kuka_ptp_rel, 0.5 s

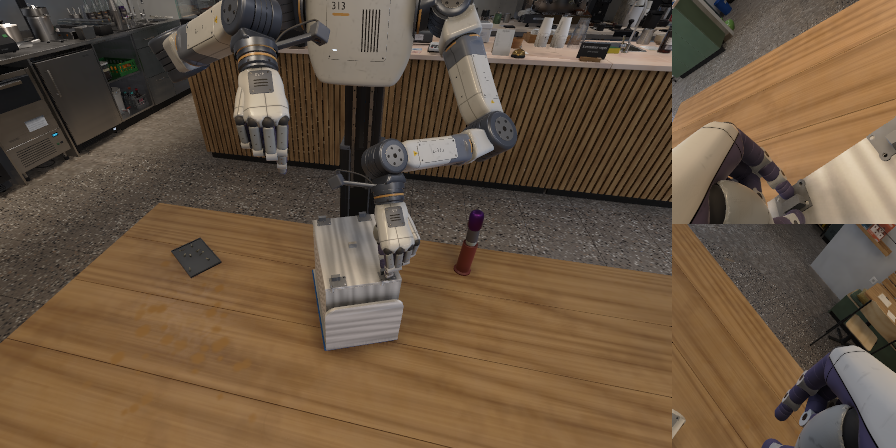R joints 77 25 -66 90 55 -76 38, 644 -37 456, 3 4 -100, 93 38 4, 8, tips 14 31 124, 15 63 126, 6 44 74, -10 40 66, -21 39 60. L joints 39 25 -54 92 9 -85 71, 605 151 211, 2 2 -100, -92 -38 -3, 2, tips 15 -34 123, 16 -60 124, 7 -44 66, -10 -41 59, -21 -40 54. Torso joints 872. Base. Camera 1102 151 712, -77 -16 -62, -21 98 0

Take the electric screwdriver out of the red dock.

R: GRIP(8.1)
L: PTP_REL {A1 1.44, A2 0.37, A3 1.28, A4 2.78, A5 1.43, A6 -3.50, A7 -1.27}
L: GRIP(6.8)
L: SET_thumb({thumb_x -0.1, thumb_y 1.8, thumb_z 1.0})
L: SET_index({index_x 0.4, index_y -1.0, index_z 0.2})
L: SET_middle({middle_x 0.0, middle_y 0.1, middle_z 3.3})
L: SET_ring({ring_x 0.0, ring_y 0.0, ring_z 2.5})
L: SET_little({little_x 0.0, little_y 0.0, little_z 2.6})
